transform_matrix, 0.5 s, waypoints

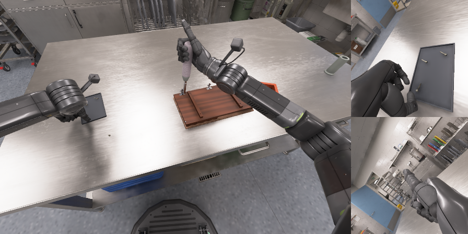R 611 -17 244, 8 99 8, 99 -9 13, 0, tips 66 95 80, 22 35 67, 5 31 61, -11 28 57, -27 37 70. L 507 339 16, 3 -2 -100, -49 -87 0, 8, tips 17 -31 106, 18 -64 108, 6 -43 75, -10 -40 66, -21 -39 60. Base. Camera 158 -5 490, 58 -5 -81, -6 -100 1
right matrix: -0.132 0.988 0.082 0.611 -0.068 -0.092 0.993 -0.017 0.989 0.125 0.079 0.244; gripper: 0.000; thumb: 0.066 0.095 0.080; index: 0.022 0.035 0.067; middle: 0.005 0.031 0.061; ring: -0.011 0.028 0.057; little: -0.027 0.037 0.070
left matrix: 0.873 -0.487 0.030 0.507 -0.487 -0.873 -0.017 0.339 0.034 0.000 -0.999 0.016; gripper: 0.008; thumb: 0.017 -0.031 0.106; index: 0.018 -0.064 0.108; middle: 0.006 -0.043 0.075; ring: -0.010 -0.040 0.066; little: -0.021 -0.039 0.060
base: 0.000 0.000 0.000

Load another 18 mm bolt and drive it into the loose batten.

right matrix: -0.132 0.988 0.082 0.610 -0.062 -0.091 0.994 -0.017 0.989 0.126 0.073 0.244; thumb: 0.064 0.096 0.080; index: 0.022 0.037 0.062; middle: 0.005 0.035 0.056; ring: -0.012 0.031 0.053; little: -0.027 0.037 0.067
left index: 0.017 -0.063 0.108
